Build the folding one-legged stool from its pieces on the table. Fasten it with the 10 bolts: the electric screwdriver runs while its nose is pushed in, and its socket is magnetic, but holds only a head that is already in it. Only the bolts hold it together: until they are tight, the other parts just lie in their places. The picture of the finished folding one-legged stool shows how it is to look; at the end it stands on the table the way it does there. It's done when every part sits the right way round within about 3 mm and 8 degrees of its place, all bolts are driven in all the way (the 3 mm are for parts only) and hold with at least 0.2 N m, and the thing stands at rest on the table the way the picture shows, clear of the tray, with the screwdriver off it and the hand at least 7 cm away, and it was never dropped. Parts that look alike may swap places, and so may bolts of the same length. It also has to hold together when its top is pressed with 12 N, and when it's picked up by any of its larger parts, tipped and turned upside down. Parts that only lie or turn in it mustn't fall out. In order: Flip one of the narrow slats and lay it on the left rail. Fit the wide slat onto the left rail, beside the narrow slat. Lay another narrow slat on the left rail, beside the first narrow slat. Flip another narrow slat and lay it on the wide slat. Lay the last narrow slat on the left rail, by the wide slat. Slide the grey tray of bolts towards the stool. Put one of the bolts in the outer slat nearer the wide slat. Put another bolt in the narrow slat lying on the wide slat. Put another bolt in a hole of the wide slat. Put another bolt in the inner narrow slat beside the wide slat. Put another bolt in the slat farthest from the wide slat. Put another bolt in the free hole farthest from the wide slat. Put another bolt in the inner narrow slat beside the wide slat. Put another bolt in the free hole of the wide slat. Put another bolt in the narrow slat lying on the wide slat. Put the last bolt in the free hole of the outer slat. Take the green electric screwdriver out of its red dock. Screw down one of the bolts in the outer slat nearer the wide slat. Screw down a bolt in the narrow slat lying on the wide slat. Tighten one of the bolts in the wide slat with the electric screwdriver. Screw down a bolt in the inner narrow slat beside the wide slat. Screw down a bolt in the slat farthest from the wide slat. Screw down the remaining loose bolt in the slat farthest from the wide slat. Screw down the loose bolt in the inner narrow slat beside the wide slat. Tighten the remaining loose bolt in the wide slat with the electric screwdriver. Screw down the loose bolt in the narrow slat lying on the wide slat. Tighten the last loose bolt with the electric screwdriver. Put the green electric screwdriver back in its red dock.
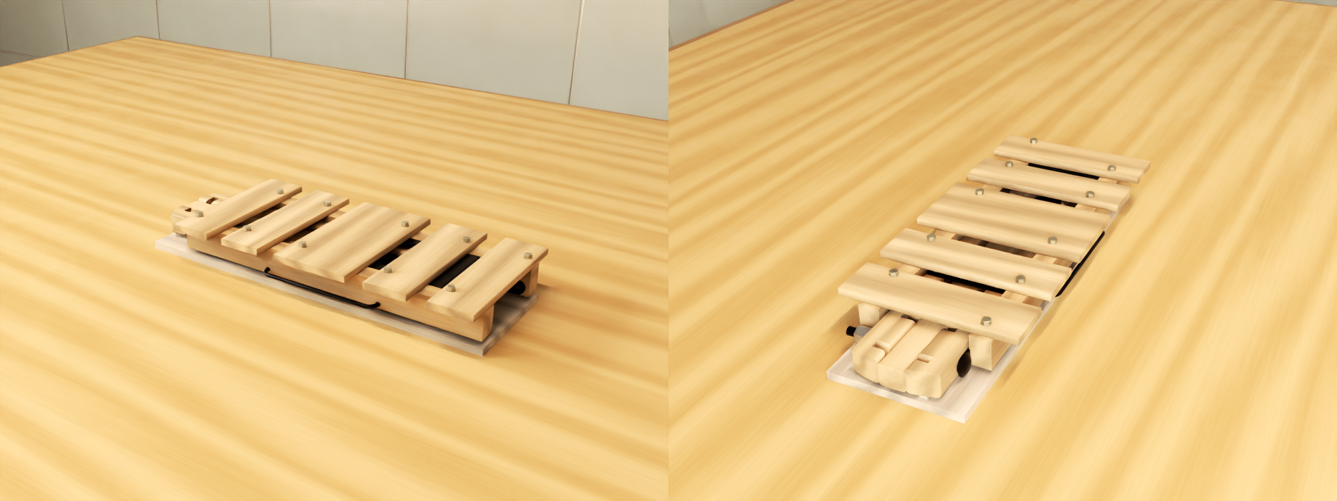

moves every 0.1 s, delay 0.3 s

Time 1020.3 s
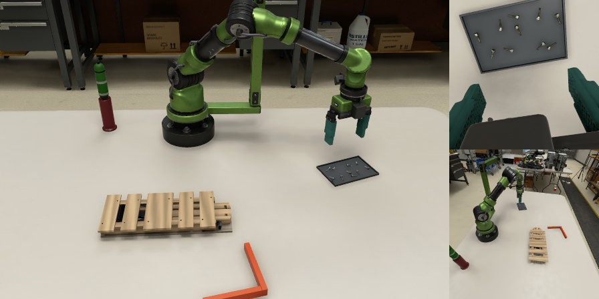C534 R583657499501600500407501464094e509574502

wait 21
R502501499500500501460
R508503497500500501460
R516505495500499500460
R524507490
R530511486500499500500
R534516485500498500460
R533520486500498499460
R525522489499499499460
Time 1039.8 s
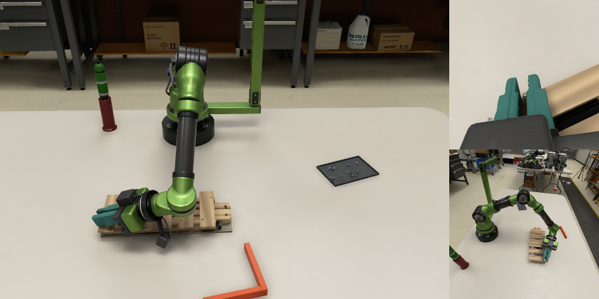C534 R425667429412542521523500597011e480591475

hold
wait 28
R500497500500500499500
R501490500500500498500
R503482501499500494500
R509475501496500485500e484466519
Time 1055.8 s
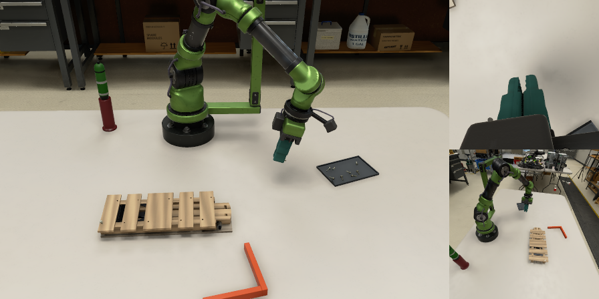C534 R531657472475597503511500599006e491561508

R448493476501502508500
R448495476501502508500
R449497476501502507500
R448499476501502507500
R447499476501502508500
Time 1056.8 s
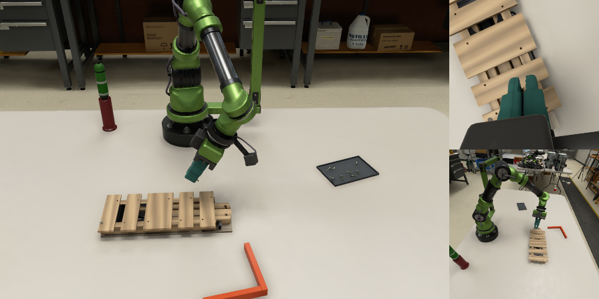C534 R476652447451586510519499598006e479561502

R446502479501502508500
R448504479501502507500
R453508480501502507500
R468515486501501508500
R483522493501500508500
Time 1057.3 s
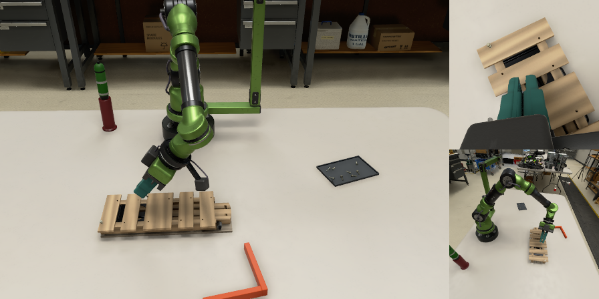C534 R447654435440579514522500598006e473567493

R495522497501499506500
R500516498
R502509498
hold
R501501500
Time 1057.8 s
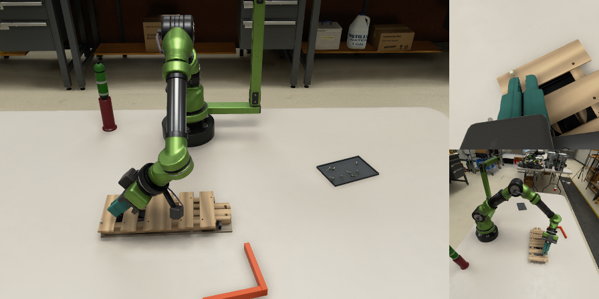C534 R435663430431571517523500597006e472576484

hold
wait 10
R500501500
R501503500
R503506499
R503506499
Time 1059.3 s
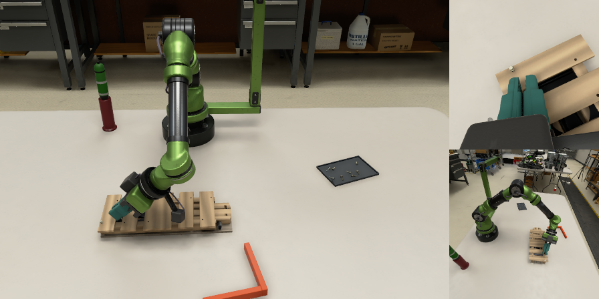C534 R435665430431571516523500597006e473577483

R502504500
R500503500
R500503500
R500502500501500503500
R501500501502500507500e505507495
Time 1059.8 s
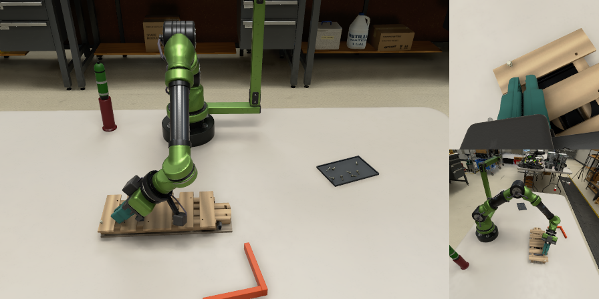C534 R436667430431571516523500597006e473579482

R501500500502500509500
R501500500502500511500
R502500500503500512500
R502500500503500513500
R502500500503500513500
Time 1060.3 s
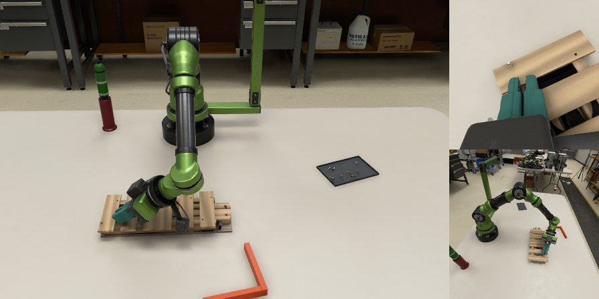C534 R437667430425563518523500597006e475581480

R502501500503500512500
R502501500502500508500
hold
hold
hold
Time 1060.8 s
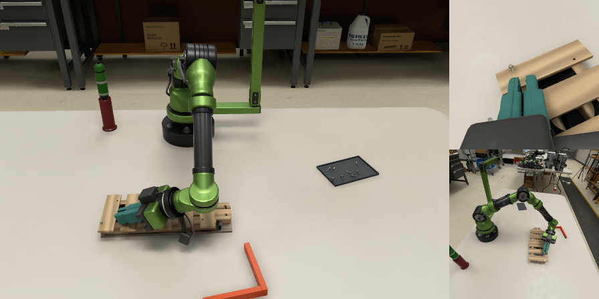C534 R438667429412543521523500597006e484590476

hold
hold
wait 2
R500502500500500499505
hold
hold
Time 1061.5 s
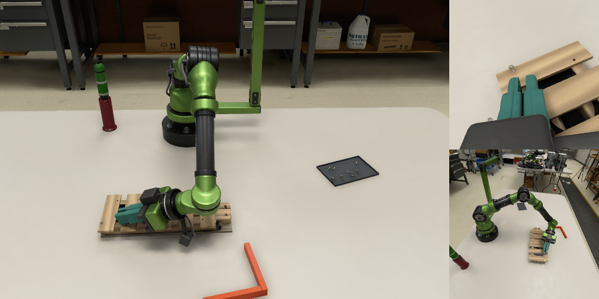C534 R438667429412542521523500597006e486591476

hold
hold
hold
hold
hold
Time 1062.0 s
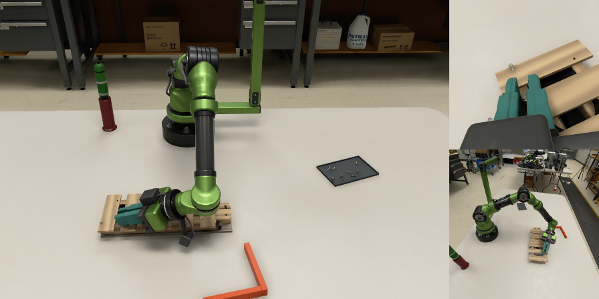C534 R438667429412542521523500597011e485591476

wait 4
R500499500
R501492500500500499500
R502482500499500496500
R508476500497500488500
R517474501496498479500
R530477506496494479500
R542484513497489484500
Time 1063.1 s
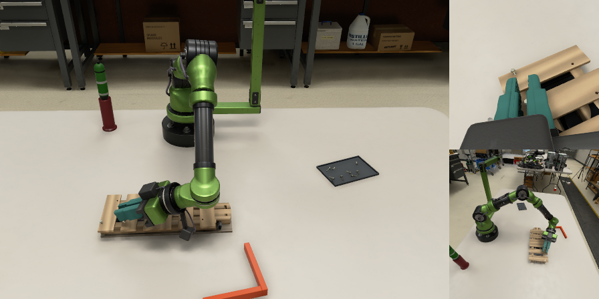C534 R439662429414547520523500597011e485588477

R549491518499485488500
R551495520500484490500
R552496521500485491500
R552497521500485492500
R552498520501484492500e501487521
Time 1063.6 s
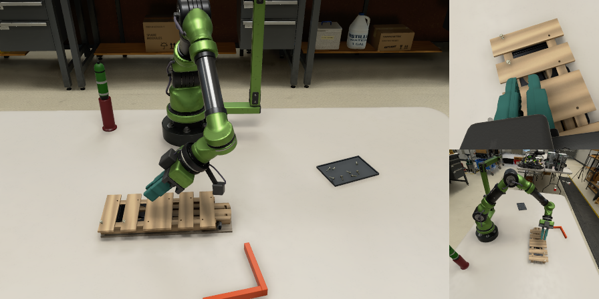C534 R458653435430572503505500600011e481569493

R553500520502484491500
R553498520502485491500
R555497522503485492500
R555499522504484492500
R555502522504484492500
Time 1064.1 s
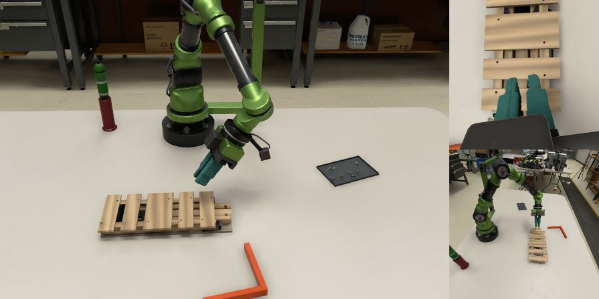C534 R486652446444582486476500597011e483560505

R555504522504484492500
R554504522504484492500
R552505523505485492500
R551506524506485492500
R551508525506484493500
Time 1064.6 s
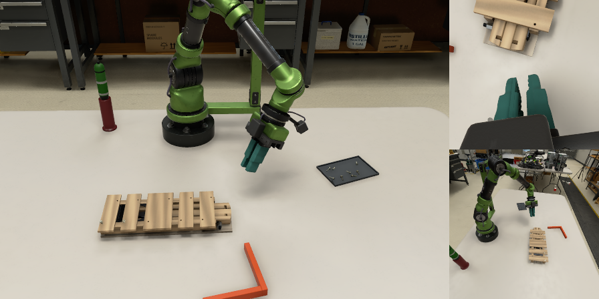C534 R516653458462590477449500586011e487558511

R551509524506484494500e512508491
R551510523506484494500
R551510522506484494500
R552511524507484494500
R553511525507485495500
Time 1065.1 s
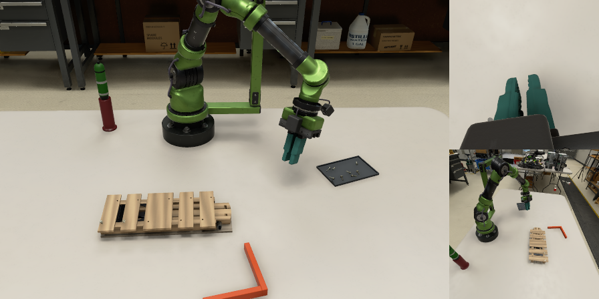C534 R543656470480596478426500568011e493560509

R552511525507485495500
R549511524508484496500
R549513524508484496500
R550515524508485496500e530531492
R546516521507487497500
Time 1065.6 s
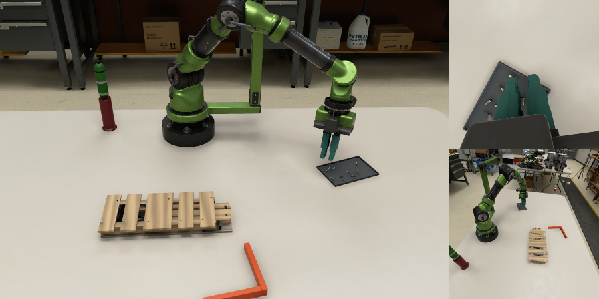C534 R571662483494599487410500544011e505569504

R538516517506488498500
R523516511504492499500
R509515505
R502511501
hold
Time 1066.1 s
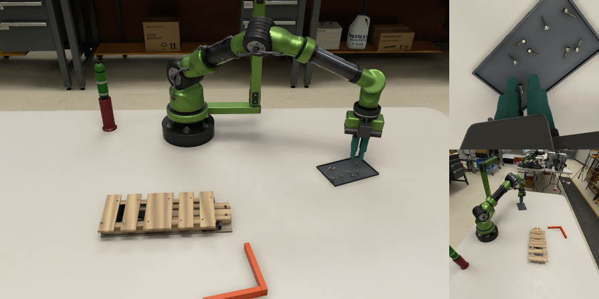C534 R594670494499600500402500520011e520585502

R500502499
hold
hold
hold
hold
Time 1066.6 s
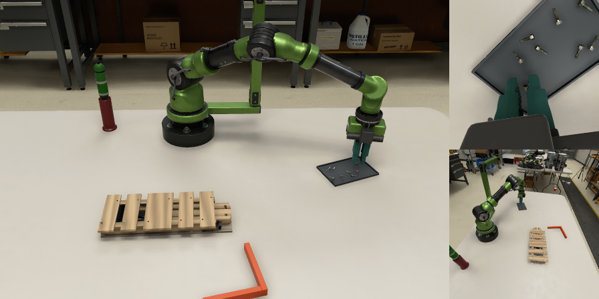C534 R595674495500600500402500519011e523588501

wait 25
R500502501
R501508504500499500500
R501512506500498500500
R501510504
R500507500
R500506499
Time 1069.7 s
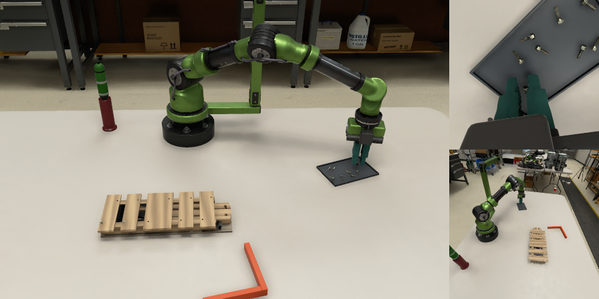C534 R595676496500600500402500518011e523589501

R500506499
hold
hold
R500501500500500500497
hold
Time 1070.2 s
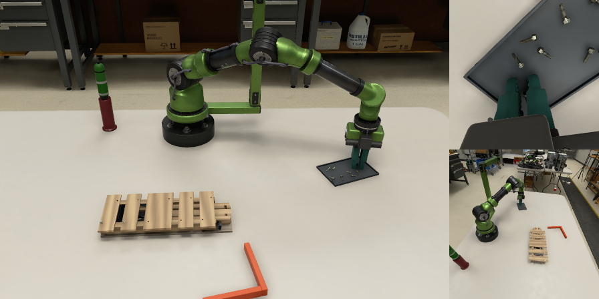C534 R595680496500600500402500518011e524591501

hold
hold
hold
R499501500500500500497
hold
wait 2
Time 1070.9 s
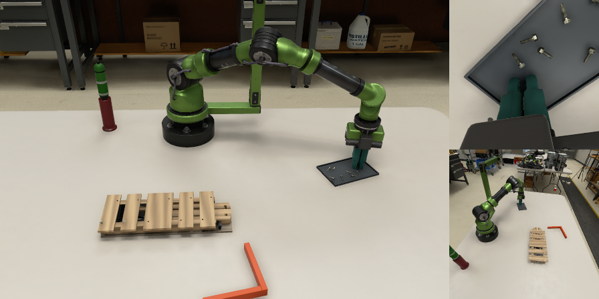C534 R595680496500600500402500517007e524591501

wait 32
R500498500
R500489501
R499478500499501500500
R491470494498503500500e486482500
R480468487497507501500
R466474481496512501500
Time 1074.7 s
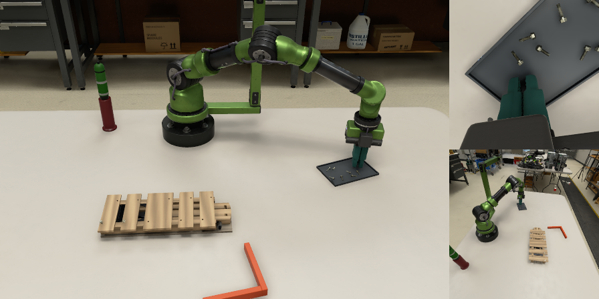C534 R595677496500600500402500518006e524590501

R455483478494514502500
R450486477493516503500
R451485478494516503500
R451487477494516503500
R451490476494516504500
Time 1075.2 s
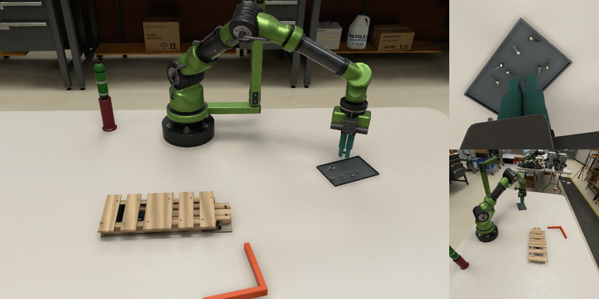C534 R579664488497600492406500535006e512576502

R451490476494517505500e476484507
R450490477494517505500
R449491476495516505500
R449491475495516505500
R448491474495517506500
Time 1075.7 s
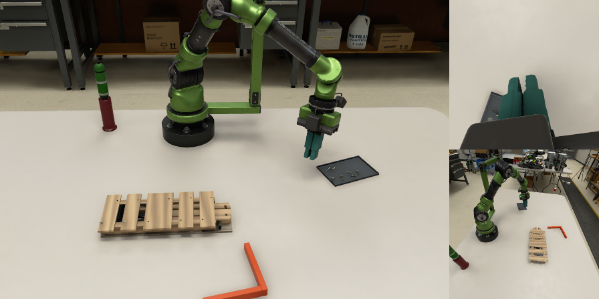C534 R553657475487598483421500562006e497564506

R447492474495517507500
R446495476496516507500
R447496477496516506500
R448496477496516506500
R450496477497517507500
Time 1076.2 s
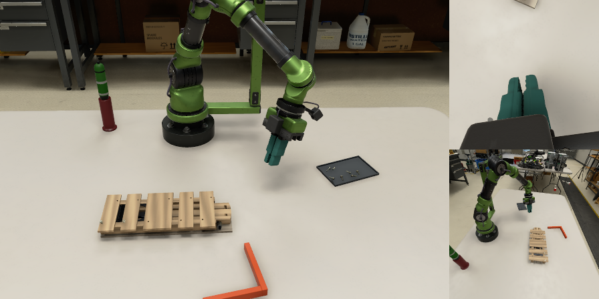C534 R525653462472594481443500582006e488558511

R449498477498517508500
R449500477498516508500
R450502476498516507500e493507483
R452503476498516507500
R451505479499517508500
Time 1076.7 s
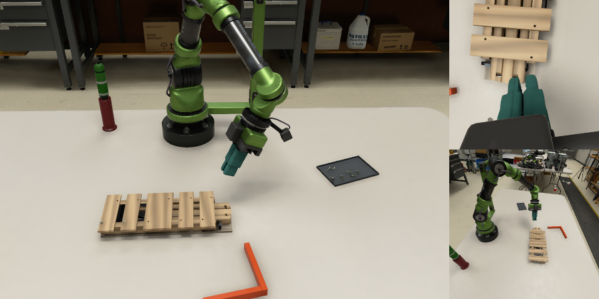C534 R497651450456589487471499596006e483558510

R450506481499517508500
R450506480499516507500
R451505479500516507500
R452505480501515508500
R457509483501513508500
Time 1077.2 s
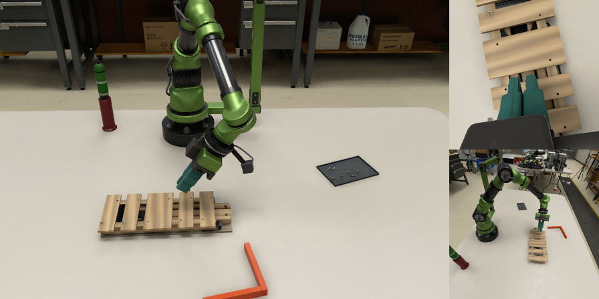C534 R471654439442582501501500600006e480563500

R472517489501508508500
R486523495501503507500e500520481
R496520499501500505500
R499513500500500502500
R501507500
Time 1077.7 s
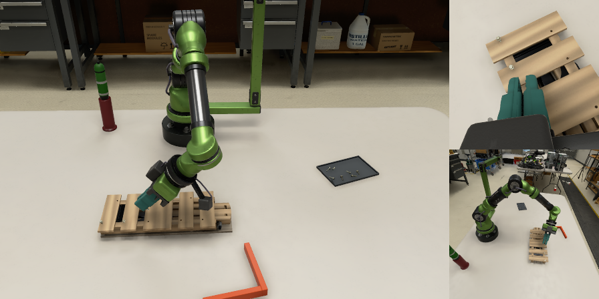C534 R450660431433573516523500597006e478574486

R500503500
hold
hold
hold
hold
hold
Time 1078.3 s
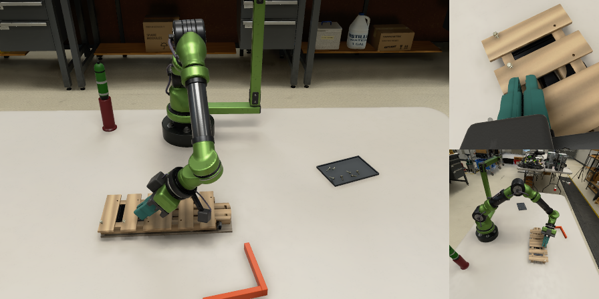C534 R450665430431571517523500597006e478578483

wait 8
R500501500
R500503500
R501505500
R501504499
R501503499
hold
R500502500500500501500
R500501500501500504500
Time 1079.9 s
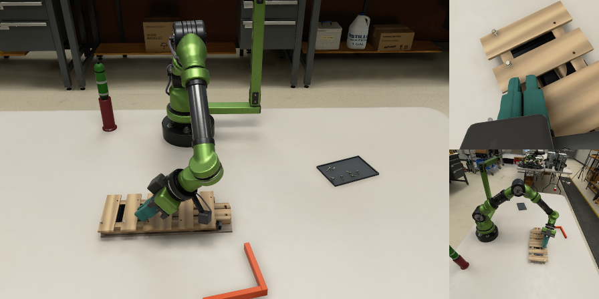C534 R450666430431571517523500597006e479579482

R500500500502500507500
R501499499502500510500
R501499499502500512500
R501500499503500512500
R501501500503500513500
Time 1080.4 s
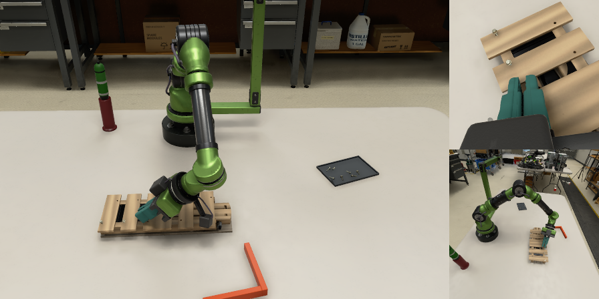C534 R450667430428567518523500597006e481581481

R501501500503500513500
R501502500503500511500
R501502500502500506500
R500503501501500502500
hold
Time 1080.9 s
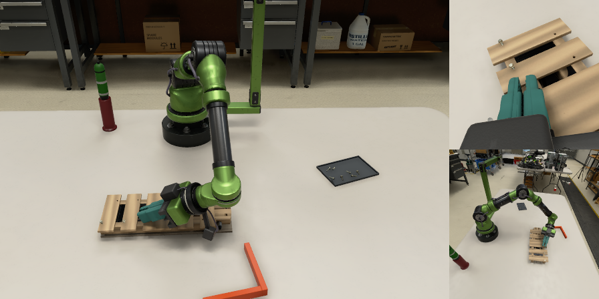C534 R451666430414548520524500597006e490590478

hold
hold
hold
hold
R499500500500500500505
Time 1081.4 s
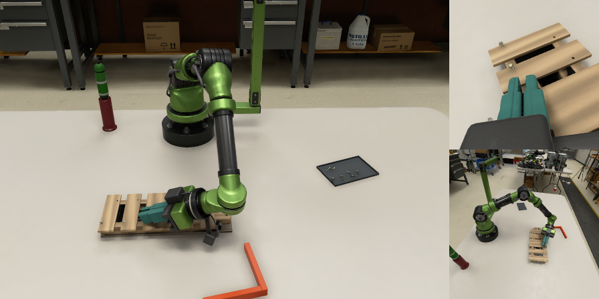C534 R451667430412542521523500597006e492593477

hold
hold
hold
hold
hold
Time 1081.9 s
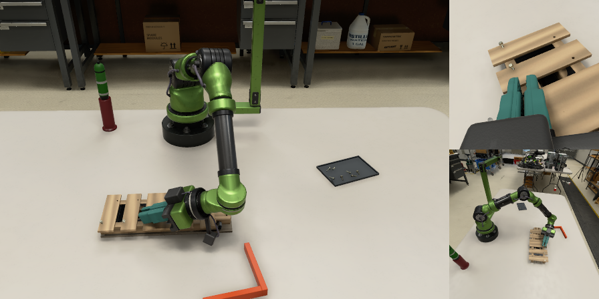C534 R451667430412542521523500597011e492593477

hold
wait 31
R500496500500500499500
R502487500499500497500
R506478499498499492500
R512474499496497483500
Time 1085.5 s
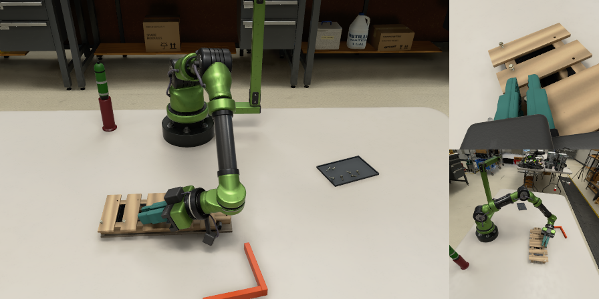C534 R451667430412542521523500597011e492593477

R519477501496491479500
R525484504498481483500
R528492506500472489500
R529495508501468492500
R529496508501468494500e490473531
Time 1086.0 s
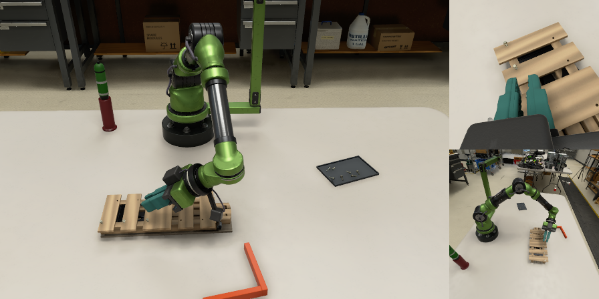C534 R456656430422561513517500599011e487578485

R530496507502468495500
R530496507502468495500
R530497508503468495500
R529498510504468495500
R530498510504468496500
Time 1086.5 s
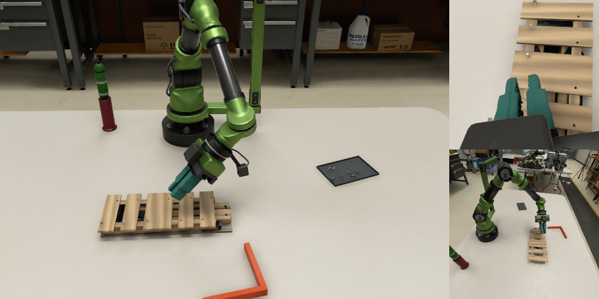C534 R471653433436572474462500592011e482562502

R531498510505468496500
R532499510505468497500
R533500511505468497500
R533501512506468498500
R532501513506468499500
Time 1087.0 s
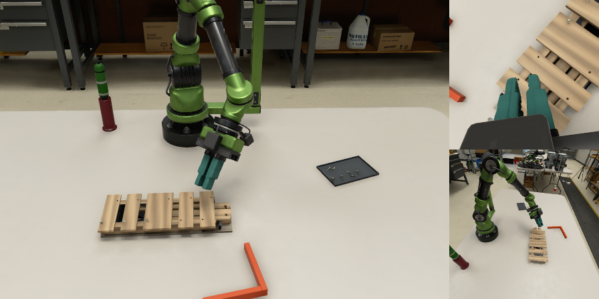C534 R487652438466579449416500555011e478554517

R531501514506468499500
R531501515506467500500
R531502516506467501500
R531502517505467501500
R531502517505467502500
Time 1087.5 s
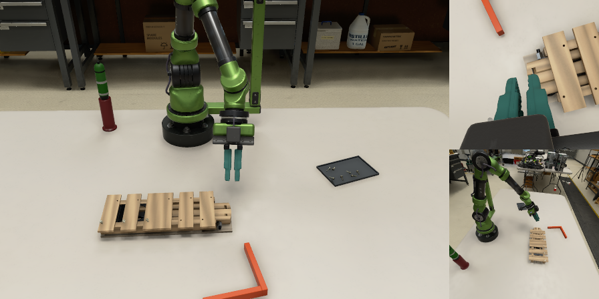C534 R505652445500585447400500499011e474551525

R530502517505467503500
R530503516505467504500e483508476
R530503516505467504500
R529503516504467504500
R528503516503467504500
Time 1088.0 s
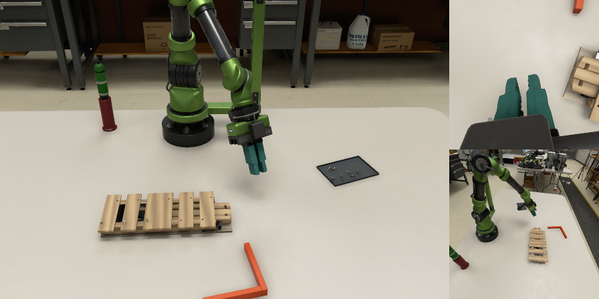C534 R521653454525590464418499443011e469552521

R527505515502467505500
R526506515502467505500
R525506516501468506500
R524506516500468506500
R525507515500467505500
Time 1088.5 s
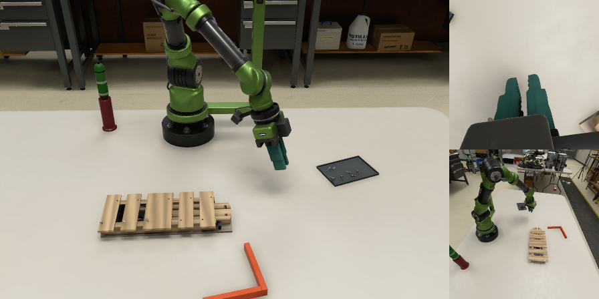C534 R536655462532594488465500406011e464558506

R525507514500467505500
R525508514498468505500
R524508514497468505500
R523507514497468505500
R524506514497468505500
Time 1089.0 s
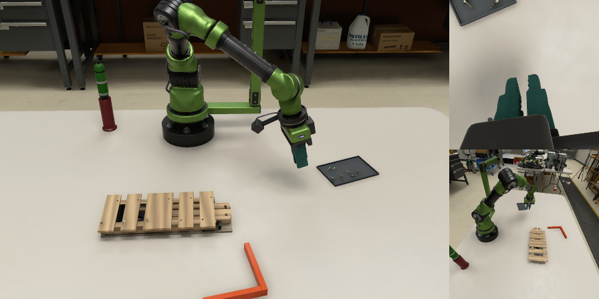C534 R550658470523597506525500403011e471568492

R526508513496468504500
R526509513495468503500
R526509513495467503500
R526509513495467502500
R527509512495468501500e529516502
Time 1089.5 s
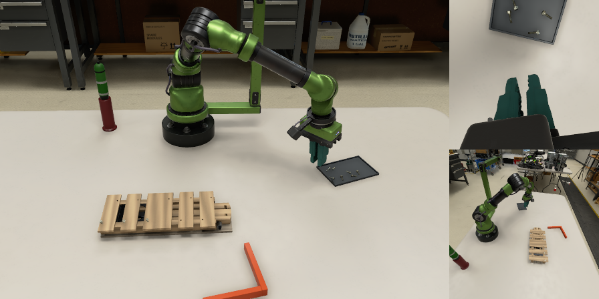C534 R563662477509599510575500434011e487576487

R526510511495470501500
R523511511495473500500
R516513508496480500500
R508515504498490500500
R502513501
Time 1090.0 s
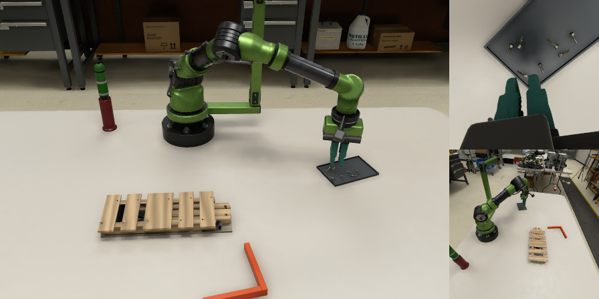C534 R577667484500600504599500487011e503584487

R500508500
hold
hold
R500500500
hold
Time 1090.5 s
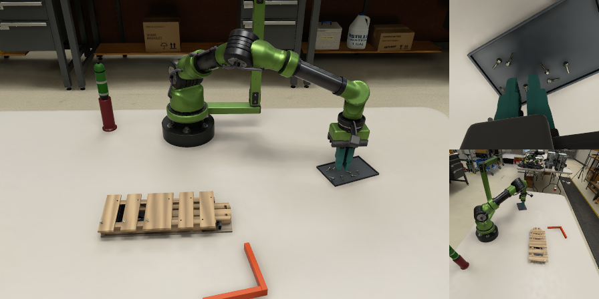C534 R581673486500600500600500505011e509588488

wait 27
R500503499
R500510497500499500500
R500513497
R500511498
R500507499
R500506500
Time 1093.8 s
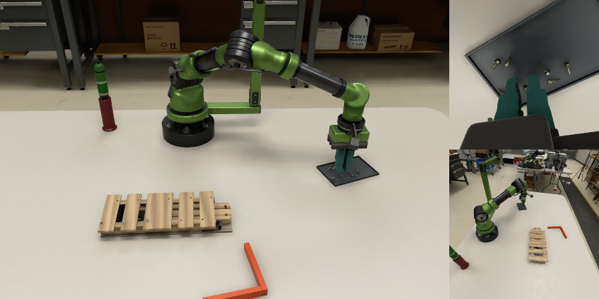C534 R581675486500600500600500506011e509589488

R500505500
R500503500
hold
R500501500500500500497
hold
